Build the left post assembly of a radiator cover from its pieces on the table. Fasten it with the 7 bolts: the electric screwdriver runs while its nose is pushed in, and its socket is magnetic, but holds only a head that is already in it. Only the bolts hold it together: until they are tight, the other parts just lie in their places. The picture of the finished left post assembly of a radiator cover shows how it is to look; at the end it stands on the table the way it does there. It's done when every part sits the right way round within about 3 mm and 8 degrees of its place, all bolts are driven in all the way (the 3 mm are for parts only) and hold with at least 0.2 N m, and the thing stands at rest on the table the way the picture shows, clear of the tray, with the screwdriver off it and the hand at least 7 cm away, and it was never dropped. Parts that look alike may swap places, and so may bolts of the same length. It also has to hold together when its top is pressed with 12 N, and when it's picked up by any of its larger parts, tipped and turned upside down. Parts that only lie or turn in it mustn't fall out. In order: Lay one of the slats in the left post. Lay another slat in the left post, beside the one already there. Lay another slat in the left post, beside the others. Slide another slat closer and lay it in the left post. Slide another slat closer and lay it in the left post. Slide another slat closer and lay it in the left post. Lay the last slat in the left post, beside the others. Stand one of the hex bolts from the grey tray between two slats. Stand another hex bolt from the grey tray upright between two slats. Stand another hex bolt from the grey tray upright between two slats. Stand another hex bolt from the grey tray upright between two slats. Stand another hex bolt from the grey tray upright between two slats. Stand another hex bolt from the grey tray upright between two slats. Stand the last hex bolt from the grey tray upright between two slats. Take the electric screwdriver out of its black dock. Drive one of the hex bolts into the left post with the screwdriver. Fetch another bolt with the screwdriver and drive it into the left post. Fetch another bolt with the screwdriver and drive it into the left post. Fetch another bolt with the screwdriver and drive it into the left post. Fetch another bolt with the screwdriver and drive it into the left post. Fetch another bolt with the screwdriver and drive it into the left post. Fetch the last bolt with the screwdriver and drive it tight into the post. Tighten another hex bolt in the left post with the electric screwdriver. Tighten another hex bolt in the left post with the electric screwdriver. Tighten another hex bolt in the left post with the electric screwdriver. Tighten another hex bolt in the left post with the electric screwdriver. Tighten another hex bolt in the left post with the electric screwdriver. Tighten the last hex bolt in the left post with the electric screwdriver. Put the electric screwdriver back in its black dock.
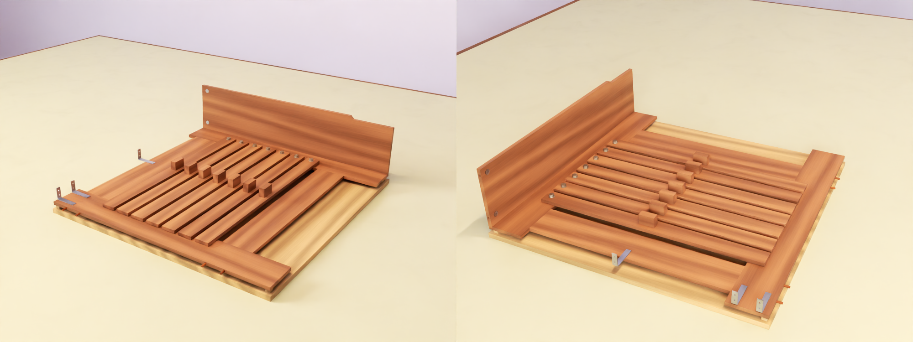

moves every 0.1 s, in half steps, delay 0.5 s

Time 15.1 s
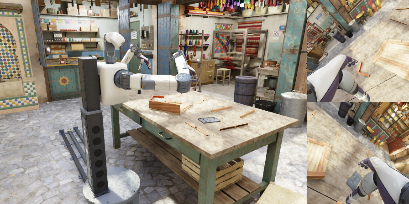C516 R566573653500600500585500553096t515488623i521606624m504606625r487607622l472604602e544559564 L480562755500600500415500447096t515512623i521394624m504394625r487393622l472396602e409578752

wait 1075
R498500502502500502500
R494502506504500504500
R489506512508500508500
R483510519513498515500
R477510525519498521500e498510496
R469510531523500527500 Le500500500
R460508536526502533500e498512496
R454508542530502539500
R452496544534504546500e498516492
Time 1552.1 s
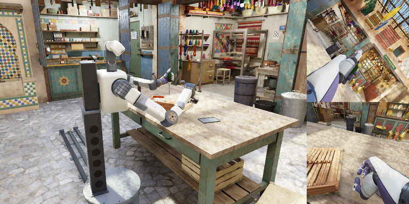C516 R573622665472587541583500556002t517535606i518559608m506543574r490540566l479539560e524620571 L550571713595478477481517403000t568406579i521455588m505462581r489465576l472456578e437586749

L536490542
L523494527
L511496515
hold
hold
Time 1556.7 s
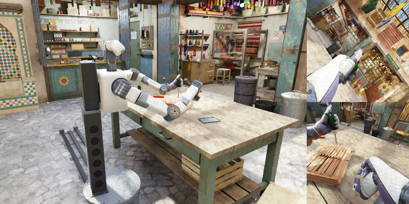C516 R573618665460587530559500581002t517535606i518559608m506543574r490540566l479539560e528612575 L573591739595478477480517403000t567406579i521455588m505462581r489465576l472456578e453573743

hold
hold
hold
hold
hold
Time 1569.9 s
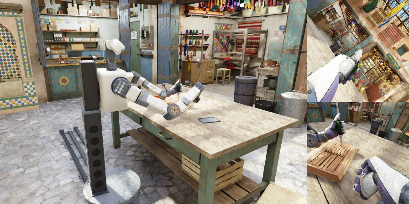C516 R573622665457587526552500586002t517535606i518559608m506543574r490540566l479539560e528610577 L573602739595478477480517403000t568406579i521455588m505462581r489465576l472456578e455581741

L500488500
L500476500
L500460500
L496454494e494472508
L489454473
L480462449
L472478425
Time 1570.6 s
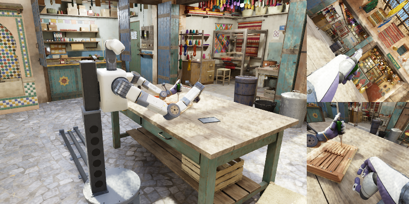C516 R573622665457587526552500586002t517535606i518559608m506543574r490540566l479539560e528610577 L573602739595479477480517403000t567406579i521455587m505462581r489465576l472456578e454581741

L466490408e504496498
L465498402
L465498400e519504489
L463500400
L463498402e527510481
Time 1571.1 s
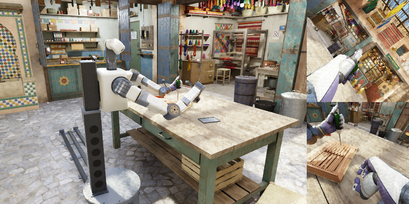C516 R573622665457587526552500586002t517535606i518559608m506543574r490540566l479539560e528610577 L570592734595478477480517403000t567406579i521455587m505462581r489465576l472456578e452575743

L463498404
L464502406e535514474
Re498498500 L472512421500500498500
L479522441e521536475
L490528467e505548486
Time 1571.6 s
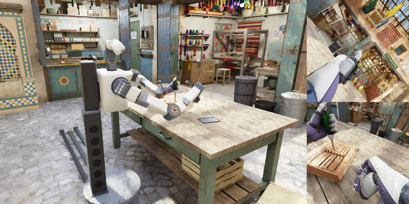C516 R573622665457587526552500586002t517535606i518559608m506543574r490540566l479539560e528611577 L561591709595478477481517403000t567406579i521455587m505462581r489465576l472456578e455576742

L496532490
hold
L500504500
hold
hold
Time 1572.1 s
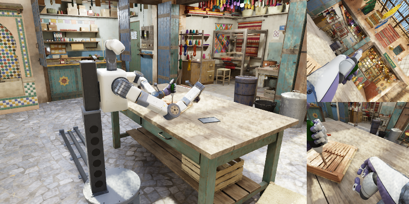C516 R573621665457587526552500586002t517535606i518559608m506543574r490540566l479539560e528610577 L553592688595477477481517403000t567406579i521455587m505462580r489465576l472456578e462580736

L500498500
hold
hold
hold
hold
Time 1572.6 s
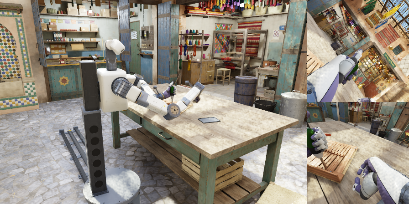C516 R573622665457587526552500586002t517535606i518559608m506543574r490540566l479539560e528610577 L552597687595477477481517403000t567406579i521455587m505462580r489465576l472456577e461586735

hold
hold
hold
hold
hold
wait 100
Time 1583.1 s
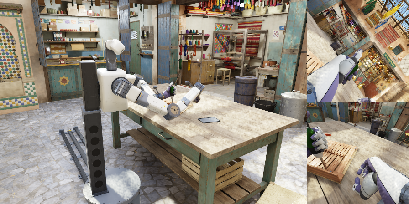C516 R573622665457587526552500586002t517535606i518559608m506543574r490540566l479539560e528610577 L552597687595477477481517403000t567406579i521455587m505462580r489465576l472456577e461586735

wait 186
L502500500
L502502500
L502504498
L502504498
L500504500
L500502500
L500502500
L500504498
L500504498
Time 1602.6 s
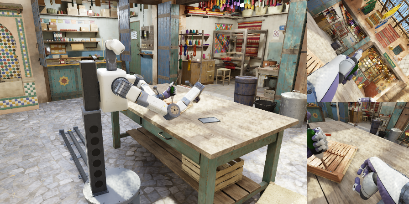C516 R573622665457587526552500586002t517535606i518559608m506543574r490540566l479539560e528610577 L553597687595477477481517403000t567406579i521455587m505462580r489465576l472456577e462586735

L500504500
L500502500
hold
hold
hold
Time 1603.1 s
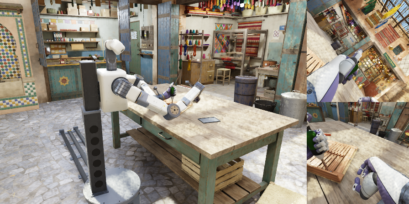C516 R573622665457587526552500586002t517535606i518559608m506543574r490540566l479539560e528610577 L553599687595477477481517403000t567406579i521455587m505462580r489465576l472456577e462587735

hold
hold
hold
hold
L500496500
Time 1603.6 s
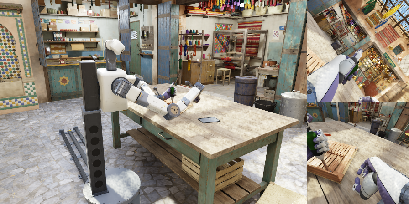C516 R573622665457587526552500586002t517535606i518559608m506543574r490540566l479539560e528610577 L553599687595477477481517403000t567406579i521455587m505462580r489465576l472456578e462587735

L500492500
L500486500
L500486500
L498490500
hold
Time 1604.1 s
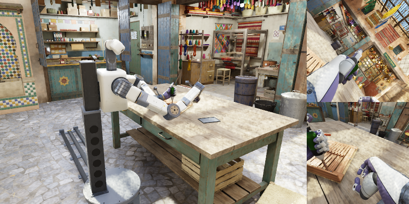C516 R573622665457587526552500586002t517535606i518559608m506543574r490540566l479539560e528610577 L553599687595477477481517403000t567406579i521455587m505462580r489465576l472456578e462587735

L500498500
hold
hold
hold
hold
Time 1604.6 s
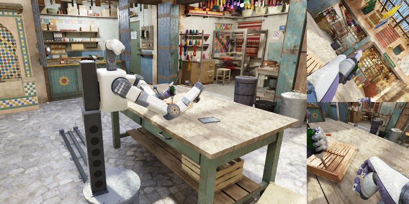C516 R573622665457587526552500586002t517535606i518559608m506543574r490540566l479539560e528610577 L553597687595477477481517403000t567406579i521455587m505462580r489465576l472456577e462586735

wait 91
L500500500
L498502500
L498504502
L498504502
L500502500
L500502500
L500502500
L500504500
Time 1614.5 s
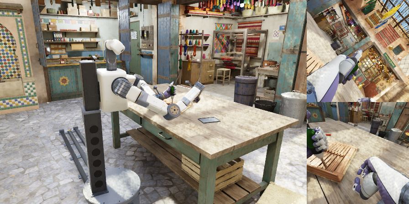C516 R573622665457587526552500586002t517535606i518559608m506543574r490540566l479539560e528610577 L553597687595477477481517403000t567406579i521455587m505462580r488465576l472456577e462587735

L500504500
L500504498
hold
L500502500500500502500
hold
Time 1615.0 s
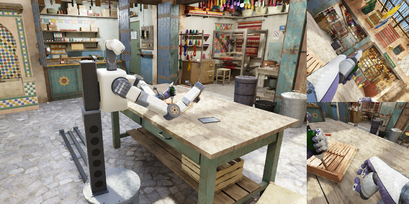C516 R573622665457587526552500586002t517535606i518559608m506543574r490540566l479539560e528610577 L553598687595477477481517403000t567406579i521455587m505462580r489465576l472456577e461587735

hold
hold
hold
hold
hold
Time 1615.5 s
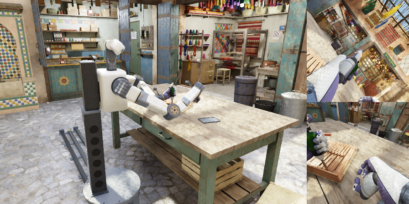C516 R573622665457587526552500586002t517535606i518559608m506543574r490540566l479539560e528610577 L553599687595477477481517403000t567406579i521455587m505462580r488465576l472456577e461588735

L498500500
L496500500
L496500500e500494500
L496500502
L498500500
L500502500
L500502500
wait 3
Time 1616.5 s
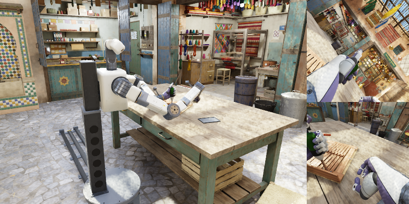C516 R573622665457587526552500586002t517535606i518559608m506543574r490540566l479539560e528610577 L552599687595477477481517403000t567406579i521455587m505462580r488465576l472456577e461587735

hold
hold
hold
hold
hold
hold
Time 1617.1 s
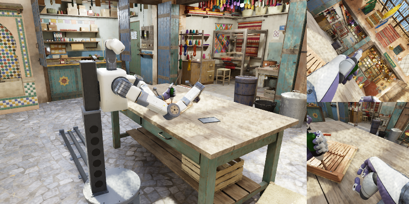C516 R573622665457587526552500586002t517535606i518559608m506543574r490540566l479539560e528610577 L552600687595477477481517403000t567406579i521455587m505462580r488465576l472456577e461588735

hold
hold
hold
hold
hold
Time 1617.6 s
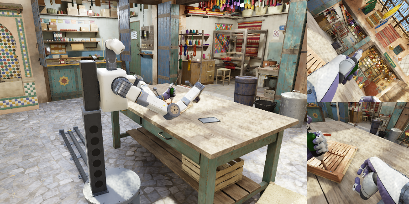C516 R573622665457587526552500586002t517535606i518559608m506543574r490540566l479539560e528610577 L552600687595477477481517403000t567406579i521455587m505462580r488465576l472456577e461588735

hold
hold
hold
hold
hold
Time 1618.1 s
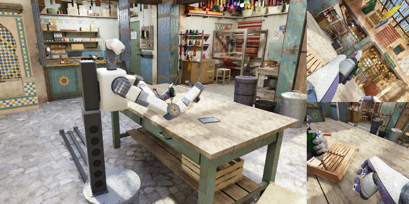C516 R573622665457587526552500586002t517535606i518559608m506543574r490540566l479539560e528610577 L552600687595477477481517403000t567406579i521455587m505462580r488465576l472456577e461588735

hold
hold
hold
hold
hold
hold
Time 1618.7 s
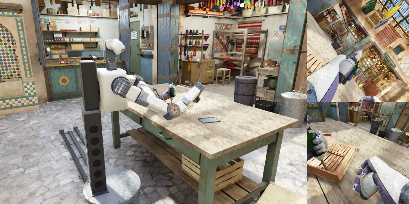C516 R573622665457587526552500586002t517535606i518559608m506543574r490540566l479539560e528610577 L552600687595477477481517403000t567406579i521455587m505462580r488465576l472456577e461588735

hold
hold
hold
hold
hold
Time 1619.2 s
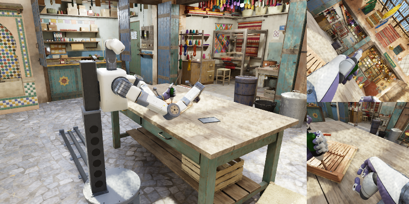C516 R573622665457587526552500586002t517535606i518559608m506543574r490540566l479539560e528610577 L552600687595477477481517403000t567406579i521455587m505462580r488465576l472456577e461588735

hold
hold
hold
hold
hold
Lm500500495
hold
hold
Lm500500494
Li500501496
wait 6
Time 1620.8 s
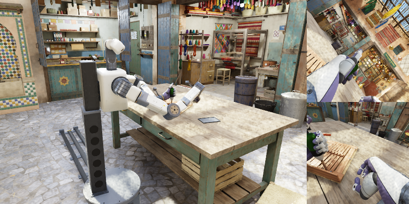C516 R573622665457587526552500586002t517535606i518559608m506543574r490540566l479539560e528610577 L552600687595477477481517403000t567406579i521455587m505462580r488465576l472456577e461588735

hold
hold
hold
hold
hold
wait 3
